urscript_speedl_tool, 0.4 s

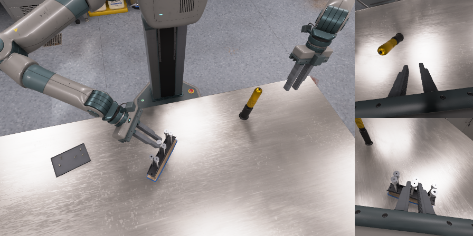R -56 758 330, 68 71 -19, -27 0 -96, 18. L 470 660 532, -7 97 -24, 96 13 23, 30. Camera 922, 2 87 50, 100 -3 0

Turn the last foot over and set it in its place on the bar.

speedl(in_tool([-0.010, 0.001, 0.010, 0.00, 0.00, 0.00]), a=5) # right
rq_move(255) # right
speedl(in_tool([0.000, 0.000, 0.000, 0.00, 0.00, 0.00]), a=5) # left
rq_move(196) # left
